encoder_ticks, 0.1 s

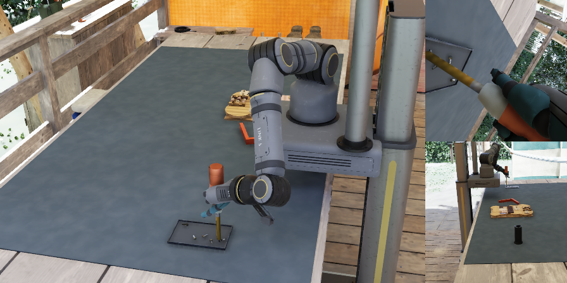R joints -67 66 26 79 -77 101 71, 255 352 131, 31 -86 -39, 92 37 -8, 0, tips 57 79 66, 17 26 68, 4 21 56. Torso joints 588. Base. Camera -45 1407 831, 25 -85 -46, -97 -26 -4
1288,2794,2345,2943,1169,3197,2853,0,57,79,66,17,26,68,4,21,56,588,0,0,2048

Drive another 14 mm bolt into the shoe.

1295,2794,2342,2969,1169,3185,2874,0,54,80,68,18,25,60,5,25,51,588,0,0,2048
